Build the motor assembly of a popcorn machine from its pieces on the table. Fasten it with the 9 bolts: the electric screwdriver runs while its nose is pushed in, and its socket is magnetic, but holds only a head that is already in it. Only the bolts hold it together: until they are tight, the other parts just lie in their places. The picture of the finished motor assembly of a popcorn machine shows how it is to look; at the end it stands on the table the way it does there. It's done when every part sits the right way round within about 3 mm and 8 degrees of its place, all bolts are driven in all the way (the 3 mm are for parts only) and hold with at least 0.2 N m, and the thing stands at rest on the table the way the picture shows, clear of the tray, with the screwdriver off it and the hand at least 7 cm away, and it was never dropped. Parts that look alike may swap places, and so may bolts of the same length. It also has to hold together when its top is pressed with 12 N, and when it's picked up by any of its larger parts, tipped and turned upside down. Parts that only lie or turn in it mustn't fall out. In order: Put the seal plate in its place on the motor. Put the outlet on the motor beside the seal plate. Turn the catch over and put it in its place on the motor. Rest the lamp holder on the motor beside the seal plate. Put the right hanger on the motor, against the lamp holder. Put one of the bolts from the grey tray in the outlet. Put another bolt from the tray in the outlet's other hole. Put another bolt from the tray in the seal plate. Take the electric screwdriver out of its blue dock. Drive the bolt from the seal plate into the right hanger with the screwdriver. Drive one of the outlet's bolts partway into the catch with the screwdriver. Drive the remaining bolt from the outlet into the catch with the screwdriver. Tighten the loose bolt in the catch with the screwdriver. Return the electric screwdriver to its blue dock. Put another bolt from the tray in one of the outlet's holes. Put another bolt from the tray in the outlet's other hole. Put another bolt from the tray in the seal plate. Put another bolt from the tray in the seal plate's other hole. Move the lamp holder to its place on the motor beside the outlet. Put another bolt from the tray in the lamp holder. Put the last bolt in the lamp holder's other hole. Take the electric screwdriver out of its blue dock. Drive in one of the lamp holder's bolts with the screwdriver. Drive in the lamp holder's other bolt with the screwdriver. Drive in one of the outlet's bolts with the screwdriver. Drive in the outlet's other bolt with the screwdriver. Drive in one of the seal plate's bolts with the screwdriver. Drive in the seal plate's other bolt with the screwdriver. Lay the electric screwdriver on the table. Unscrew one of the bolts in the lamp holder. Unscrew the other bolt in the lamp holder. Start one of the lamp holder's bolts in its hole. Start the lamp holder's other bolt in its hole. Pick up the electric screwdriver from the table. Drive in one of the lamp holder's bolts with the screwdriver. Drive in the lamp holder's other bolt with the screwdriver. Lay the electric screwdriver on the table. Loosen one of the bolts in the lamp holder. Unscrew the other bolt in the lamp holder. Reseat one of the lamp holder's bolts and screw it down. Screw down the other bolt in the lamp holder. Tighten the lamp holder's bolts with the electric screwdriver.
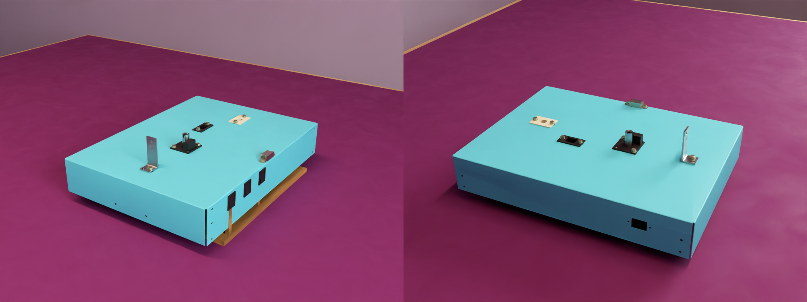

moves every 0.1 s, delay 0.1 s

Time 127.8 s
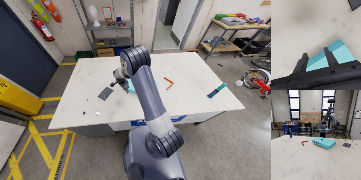C555 R472673366516599506442505581048e496553315 E494554

R457502474503513496500
R459503473502513497500
R460502472502513497500
R459501472502513497500
R458502472502512497500
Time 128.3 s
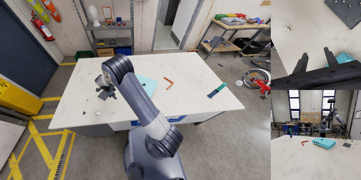C555 R448675351525597505464504593048e480559308 E494554

R459504473502511497500
R457504472502511497500
R458505473502511497500
R462507475502510498500
R469509478501508499500
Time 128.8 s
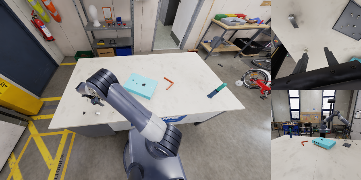C555 R427677338531595504482502598048e468568302 E494554

R473509480501506499500
R479510485501504499500
R485511489501503499500
R492508494
R497503498500501500500
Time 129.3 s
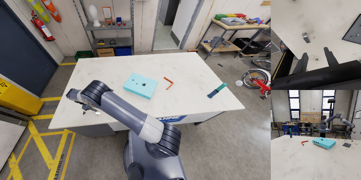C555 R415683329534594503492500600048e459579298 E494554

R500500500
hold
hold
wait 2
B500502500
B500511500
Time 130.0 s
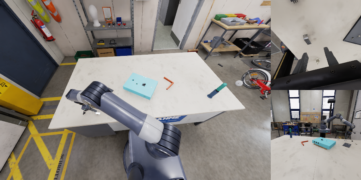C555 R414683329534594502492500600048e458581297 E494554

B499525500
R499500499 B499540500
B499550500
B499554500
B498553500
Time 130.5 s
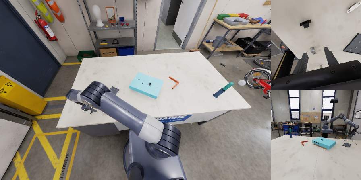C554 R410684331534594502492500600048e456581299 E494554

B498548500
B499539500
B500524500
hold
hold
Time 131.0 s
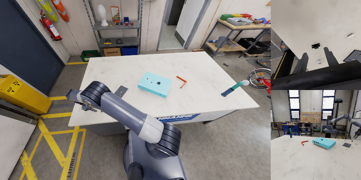C553 R422683336534594503490500599048e467580305 E494554

hold
hold
hold
hold
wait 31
R501502499
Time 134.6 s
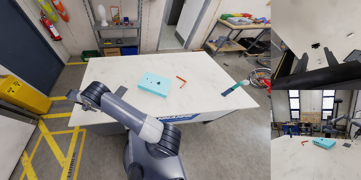C553 R422683336534594503490500599048e466581305 E494554

R501510499
R502515499501499500500
R503513499
R504509499
R503504499
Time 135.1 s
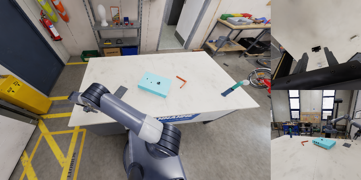C553 R423690336534594504489499599048e465584306 E494554

hold
hold
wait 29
R501501500
R502503500
R503504501
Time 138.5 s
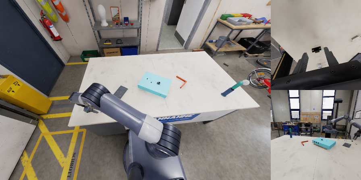C553 R423690336534594504489499599048e465584306 E494554

R503504501
R503504501
R502504500
R502504500
R502504500500500501500
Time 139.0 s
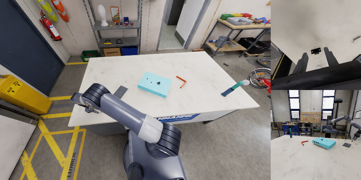C553 R424693336534594504489499599048e465585306 E494554

R502504500
R501503500
R501503499
R502504499
R503504499
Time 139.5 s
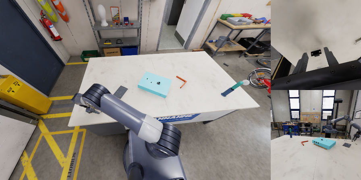C553 R424695337533594504489499599048e464586307 E494554

R503504500
R502503500
R502504500
R502502500
hold
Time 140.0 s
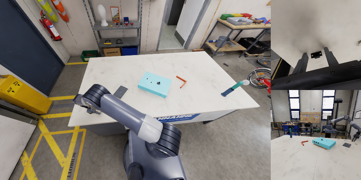C553 R425698337534594504489499599048e464587307 E494554

R501499499
hold
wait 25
R501499500500500500494
hold
R501500500500500500494
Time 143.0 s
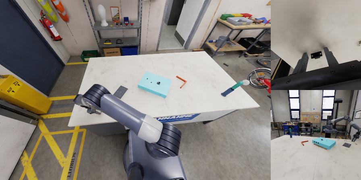C553 R426698337533594504489499599043e464587307 E494554

R501500500500500500494
hold
R501499499500500500494
hold
R500499500500500500494
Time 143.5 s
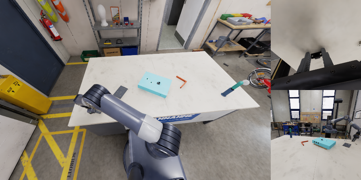C553 R426698336534594504489500599033e464588307 E494554

hold
R501499500
hold
R501499499
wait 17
R501498500
R502489500500499500500
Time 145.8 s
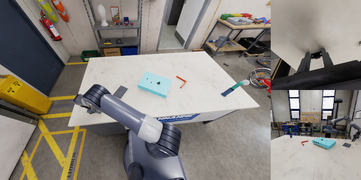C553 R425698336534594504489500599033e464588307 E494554

R505479501501496499500
R514473507501489497500
R524472514501482494500
R530474519501477492500
R531479520501475490500
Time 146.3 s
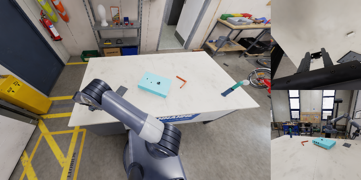C553 R435685342538591515464500593032e469575306 E494554

R531484520500475488500
R531487520499475487500
R531488519498476486500
R530488517498477486500
R529489516497477486500
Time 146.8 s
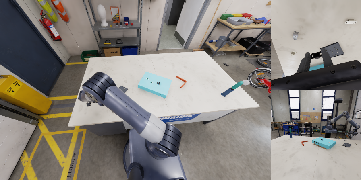C553 R449679353547582531430513570032e473569307 E494554

R529491515496477485500
R527492515496478484500
R526491516495479483500
R526493515495480483500
R526494515494479483500
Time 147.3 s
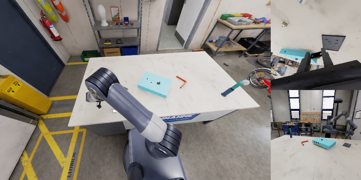C553 R465674363554569548416545530032e477565309 E494554

R525496515493480483500
R525497515493481482500
R524496514493481482500
R523494513492481482500
R524494513491482481500
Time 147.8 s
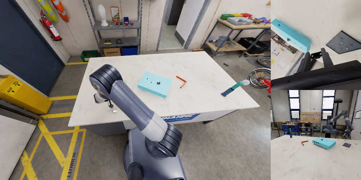C553 R477672371555559559430571495032e480564312 E494554

R525495514491483480500
R524496515491483481500
R524497515490483480500
R524497514490484480500
R525497514490484480500
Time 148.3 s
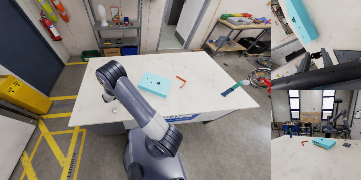C553 R491670380554548568473587460032e485563318 E494554

R526497514490485481500
R526498513489485480500
R527499513489485479500
R527499513489486480500
R528499514489486480500
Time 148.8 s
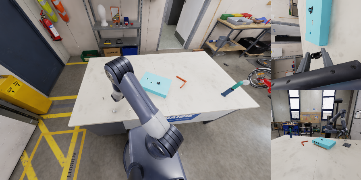C553 R504669388552543574516580442032e490563324 E494554

R529499515489486479500
R530499516489487479500
R530500516488487479500
R531500516488487479500
R532500516489487479500
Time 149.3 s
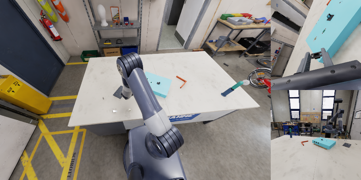C554 R520669397549539578559550437032e500564333 E494554

R533500516489488479500
R534500517489488479500
R536501519489489479500
R537503520490490479500
R533504519491491482500
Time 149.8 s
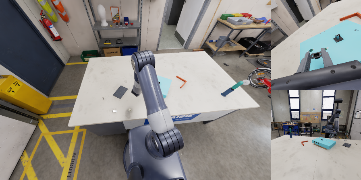C554 R540670409547536581586503449032e518567344 E494554

R527505517493493486500
R518508511496496491500
R509512505498498495500
R503508501
hold
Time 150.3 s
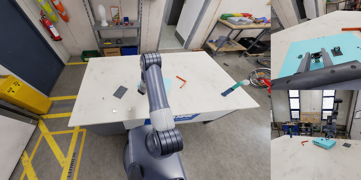C554 R548675415546535582589485456032e525572349 E494554

hold
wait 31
R500500499
R499502499
R499504499499499500500
R499504499
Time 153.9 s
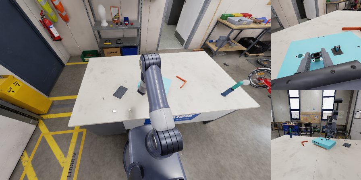C554 R547676415546535582589485456032e525572349 E494554

R500504499499500500500
R500504499
R500503499
hold
R500500500
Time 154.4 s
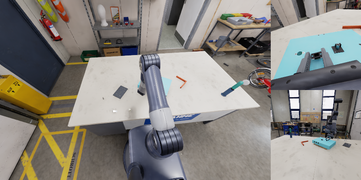C554 R547678415546536581589485457032e524574350 E494554

R500500499
R499501499
hold
R500500499
R500500499
R500500500500500501500
R501501500499500504500
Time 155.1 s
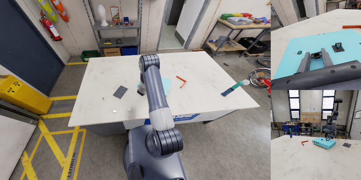C554 R547679415546536581589485457032e524575350 E494554

R501501500497500509500
R502501500496500511500
R502500500496500512500
R501501500497500510500
R501501500
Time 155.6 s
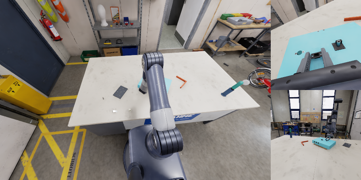C554 R547679415539548579590497457032e529569348 E494554

R501501500
R501502500
R501502500
R500502500
R500501499
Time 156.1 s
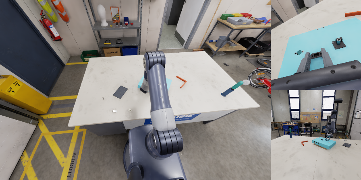C554 R548681415538549578590499457032e529570349 E494554

R500501499
R500502499
hold
R500503499
hold
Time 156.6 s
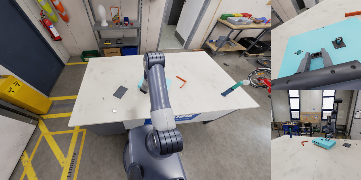C553 R548681415538548579590499457032e529570349 E494554

hold
R500500499
hold
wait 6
R500500499500499500514
R500500499499499500511
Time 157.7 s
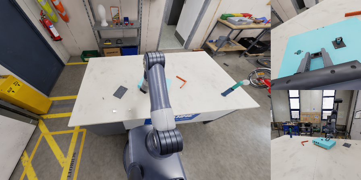C554 R548681415538549579590499457032e529570349 E494554

hold
hold
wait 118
R499495496
R495487490500501501500
R483485487498502503500
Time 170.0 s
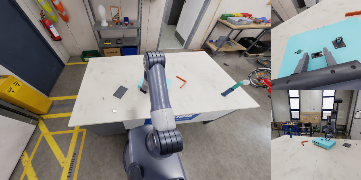C554 R547680414537550578591499458043e528567347 E494554

R469491485495503505503
R459496484493505507500
R453498483492506508504
R453500484491506509500
R455502485490506510500
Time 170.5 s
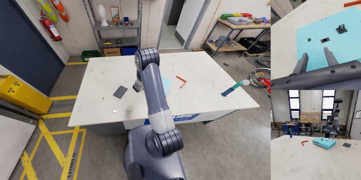C554 R527676405537562569587504450048e514559337 E494554

R458501486491506510500
R458501486491507509503
R458501486490507509500
R456501487490506510500
R455502485490507511500
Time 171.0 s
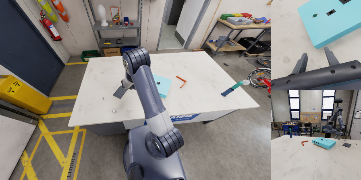C554 R506677398533578553580507440051e507557331 E494554

R454504483489508512500
R451505483488508512500
R450505486488508512500
R450504487488508513500
R451502486488508512500
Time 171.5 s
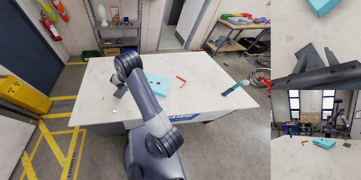C554 R479680389521592532568509428051e499559328 E494554

R452502484488508512500
R452505483489508512500
R452507483489507511500
R450508483489507510500
R452509485491507509500
